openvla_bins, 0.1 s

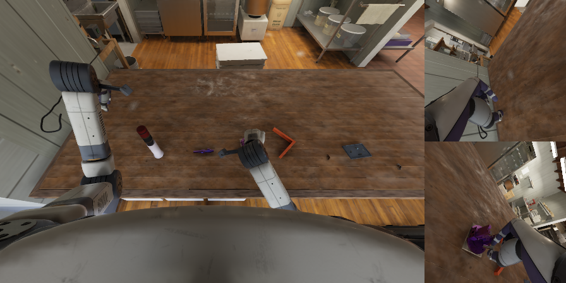R 177 18 630, 35 39 85, 4 -92 40, 3, tips 16 32 125, 16 58 126, 6 44 71, -10 41 62, -22 39 57. L -408 -142 549, -39 51 76, 16 86 -49, 12, tips 15 -28 124, 15 -66 125, 7 -44 74, -10 -40 66, -21 -39 60. Base. Head 0 58. Camera 657, 0 -53 -85

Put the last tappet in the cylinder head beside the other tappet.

131 121 129 124 137 118 0 128 128 128 128 128 128 128 128 128 128 128 128 128 128 128 128 128 128 128 128 128 30 128 128 128 128 128 128 128 128 128 128 128 128 128 128 128 128 128 128 128 128
